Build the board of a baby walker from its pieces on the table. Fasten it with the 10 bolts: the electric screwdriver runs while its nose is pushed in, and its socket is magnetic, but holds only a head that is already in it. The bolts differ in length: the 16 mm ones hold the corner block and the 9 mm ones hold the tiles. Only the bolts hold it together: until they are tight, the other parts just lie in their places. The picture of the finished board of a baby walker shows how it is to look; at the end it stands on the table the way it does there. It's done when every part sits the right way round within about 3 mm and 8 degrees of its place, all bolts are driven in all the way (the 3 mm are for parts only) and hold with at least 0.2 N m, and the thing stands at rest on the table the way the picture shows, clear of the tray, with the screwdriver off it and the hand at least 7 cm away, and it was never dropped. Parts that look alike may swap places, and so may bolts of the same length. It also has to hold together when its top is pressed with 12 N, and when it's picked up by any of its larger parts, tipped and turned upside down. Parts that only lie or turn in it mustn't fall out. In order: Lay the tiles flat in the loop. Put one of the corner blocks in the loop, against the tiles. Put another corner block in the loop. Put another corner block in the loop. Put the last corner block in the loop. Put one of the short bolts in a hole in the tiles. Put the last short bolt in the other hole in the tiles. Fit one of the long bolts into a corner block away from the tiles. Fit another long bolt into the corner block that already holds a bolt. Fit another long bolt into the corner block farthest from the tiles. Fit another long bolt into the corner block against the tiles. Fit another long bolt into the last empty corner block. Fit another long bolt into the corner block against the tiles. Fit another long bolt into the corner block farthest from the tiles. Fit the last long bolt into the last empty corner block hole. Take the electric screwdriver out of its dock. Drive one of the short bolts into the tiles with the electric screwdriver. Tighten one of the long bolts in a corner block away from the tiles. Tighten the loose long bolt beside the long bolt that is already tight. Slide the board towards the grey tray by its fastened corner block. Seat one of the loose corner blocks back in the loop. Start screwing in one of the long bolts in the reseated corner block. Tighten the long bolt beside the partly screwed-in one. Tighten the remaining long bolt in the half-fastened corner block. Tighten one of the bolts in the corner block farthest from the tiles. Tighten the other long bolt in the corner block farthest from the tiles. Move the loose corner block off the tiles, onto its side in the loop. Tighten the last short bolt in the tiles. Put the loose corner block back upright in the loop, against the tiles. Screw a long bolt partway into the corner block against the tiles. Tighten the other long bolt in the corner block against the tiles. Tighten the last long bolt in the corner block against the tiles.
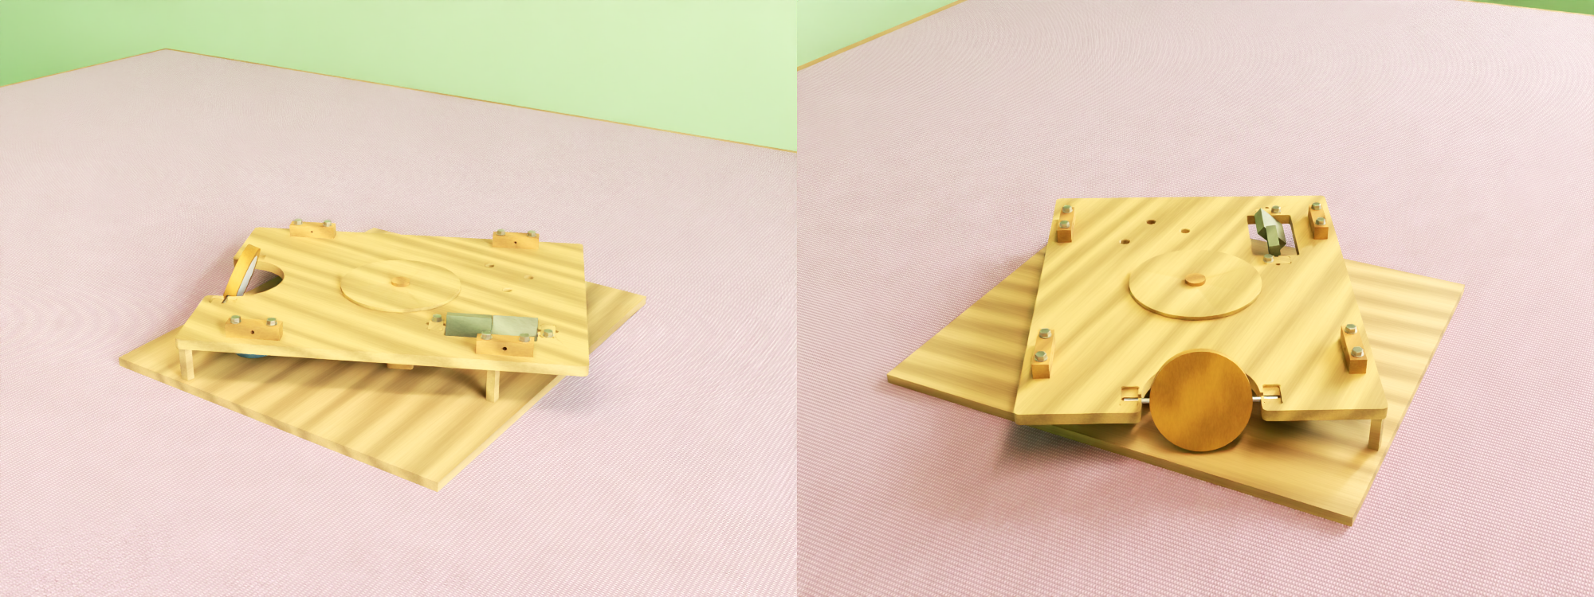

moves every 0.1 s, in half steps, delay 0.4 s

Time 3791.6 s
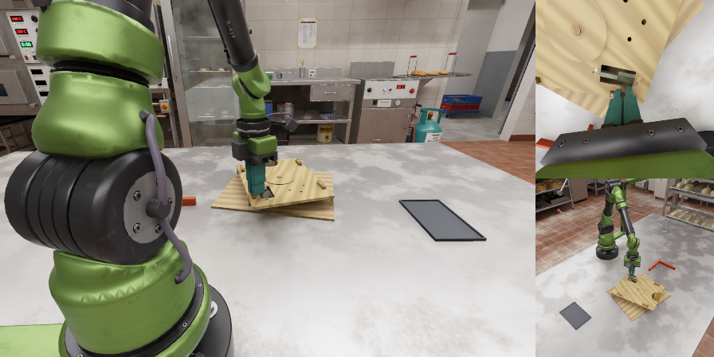C526 R488570370501600500558499418006e472457319

R498500496500578500500
R498500496500578500500
R497500497500578500500
R497500497501578501500
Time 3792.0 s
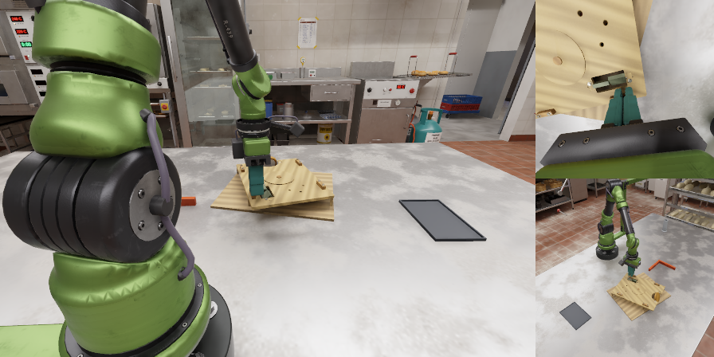C526 R488570370501600500512500401006e470456319

R496500499501578501500
R496500499500578500500e482500505
R496500499500578500500
R496500499501578501500
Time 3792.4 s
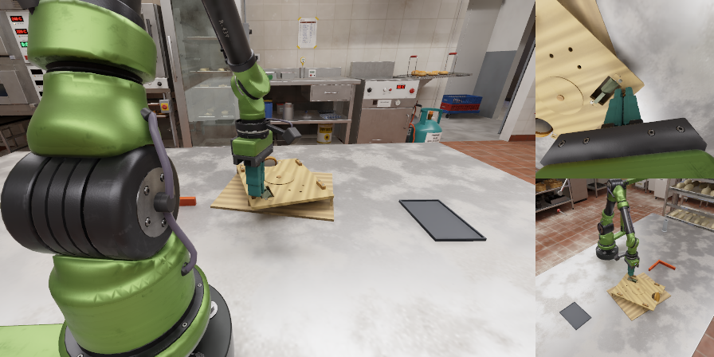C526 R488570369501600500456500410006e468456319

R497500500501578501500
R497500500500578500500
R497500500500578500500
R497498500501578501500
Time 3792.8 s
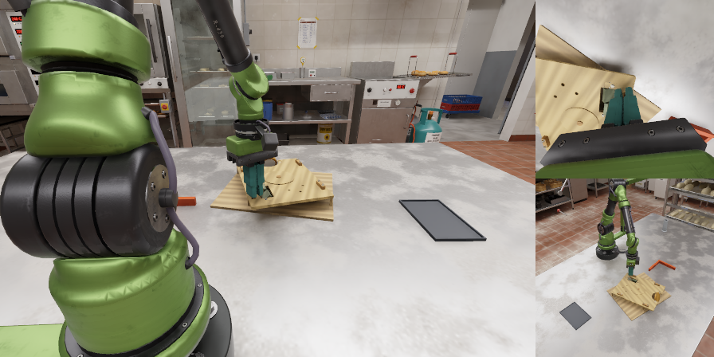C526 R487570368501600499414501449006e464456320

R499498501503578500500
R499500501501578499500
R497500503500576500500
R497500503500576500500
